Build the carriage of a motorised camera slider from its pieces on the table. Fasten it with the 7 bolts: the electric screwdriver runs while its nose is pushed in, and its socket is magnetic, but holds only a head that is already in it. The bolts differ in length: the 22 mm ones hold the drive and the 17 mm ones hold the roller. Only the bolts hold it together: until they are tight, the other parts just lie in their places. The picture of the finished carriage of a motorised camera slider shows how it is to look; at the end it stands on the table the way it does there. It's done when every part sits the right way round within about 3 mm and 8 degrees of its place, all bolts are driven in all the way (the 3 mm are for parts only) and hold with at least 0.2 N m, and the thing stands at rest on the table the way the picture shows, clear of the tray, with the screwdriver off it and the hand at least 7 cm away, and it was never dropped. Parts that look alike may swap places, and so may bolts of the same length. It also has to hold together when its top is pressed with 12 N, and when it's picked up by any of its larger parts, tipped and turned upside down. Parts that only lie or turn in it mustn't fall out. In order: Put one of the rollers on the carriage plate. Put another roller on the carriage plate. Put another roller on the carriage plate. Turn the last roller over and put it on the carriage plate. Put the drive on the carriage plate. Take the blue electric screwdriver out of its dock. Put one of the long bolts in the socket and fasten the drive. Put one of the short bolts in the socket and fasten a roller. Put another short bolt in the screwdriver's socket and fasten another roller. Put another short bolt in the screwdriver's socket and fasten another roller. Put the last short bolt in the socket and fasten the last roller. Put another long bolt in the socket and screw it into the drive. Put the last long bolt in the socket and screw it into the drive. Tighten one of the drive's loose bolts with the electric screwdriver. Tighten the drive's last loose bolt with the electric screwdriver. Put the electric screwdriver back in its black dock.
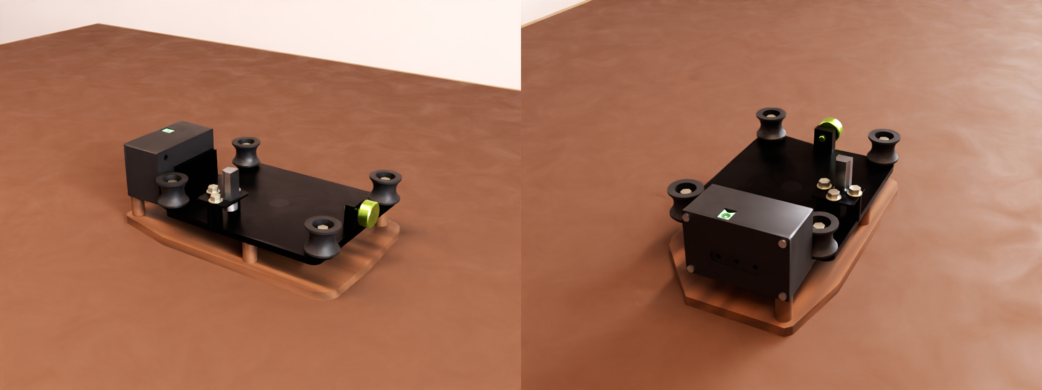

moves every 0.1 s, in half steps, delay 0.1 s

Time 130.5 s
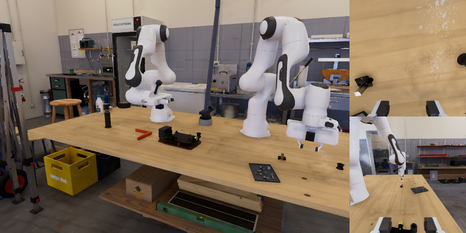C514 R498551552588500453453500412044e465454646 L658594486500600500581500441050e640456558

L602504466499482498500
L591508469499484498500
L576516474500486500500
L553524481498490501500
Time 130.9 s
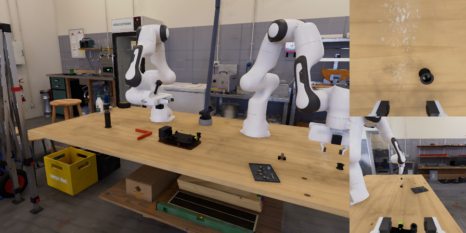C514 R498551552588500453453500412044e465454646 L679595479500600501588501452050e648461552

L522532491497496499500
L504528499
hold
hold
